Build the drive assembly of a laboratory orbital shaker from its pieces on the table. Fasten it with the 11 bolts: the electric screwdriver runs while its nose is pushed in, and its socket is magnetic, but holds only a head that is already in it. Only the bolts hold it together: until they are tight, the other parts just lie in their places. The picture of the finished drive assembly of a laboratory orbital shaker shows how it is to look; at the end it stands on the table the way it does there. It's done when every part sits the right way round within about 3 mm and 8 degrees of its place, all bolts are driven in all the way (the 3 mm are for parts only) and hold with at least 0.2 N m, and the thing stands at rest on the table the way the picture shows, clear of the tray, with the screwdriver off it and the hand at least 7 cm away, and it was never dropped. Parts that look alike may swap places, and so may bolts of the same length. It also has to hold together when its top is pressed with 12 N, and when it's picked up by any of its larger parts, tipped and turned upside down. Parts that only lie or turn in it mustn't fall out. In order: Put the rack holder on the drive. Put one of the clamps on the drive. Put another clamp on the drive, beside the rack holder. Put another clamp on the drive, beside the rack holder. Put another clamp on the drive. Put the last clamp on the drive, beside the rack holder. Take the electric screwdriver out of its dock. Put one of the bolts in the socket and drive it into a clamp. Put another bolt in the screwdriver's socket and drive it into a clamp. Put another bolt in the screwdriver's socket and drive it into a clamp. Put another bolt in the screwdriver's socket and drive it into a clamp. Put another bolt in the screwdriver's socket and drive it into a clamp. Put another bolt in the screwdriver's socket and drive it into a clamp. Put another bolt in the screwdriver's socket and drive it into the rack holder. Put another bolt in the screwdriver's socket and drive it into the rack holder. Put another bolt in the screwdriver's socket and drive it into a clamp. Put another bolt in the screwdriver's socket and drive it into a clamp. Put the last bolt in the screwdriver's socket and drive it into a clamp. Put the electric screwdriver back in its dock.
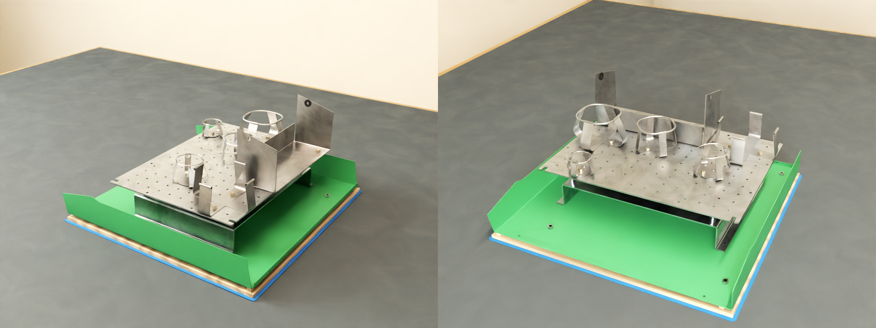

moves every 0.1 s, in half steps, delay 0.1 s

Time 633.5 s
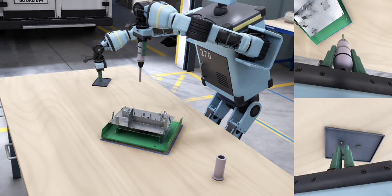C523 R438691764511599503473500596007e502607778 L500612653502600500454501589036e560567606

R543496508506488481500
R541498509506488483500
R531498506504490487500
R518496502503494492500
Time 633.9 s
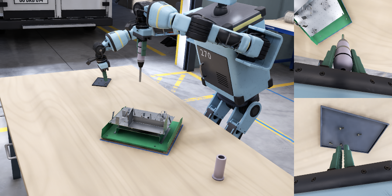C523 R446690765522597509464500593007e503606780 L500612653502600500454501589036e560567606

R508498501501496494500
hold
R502500500500500500500
hold
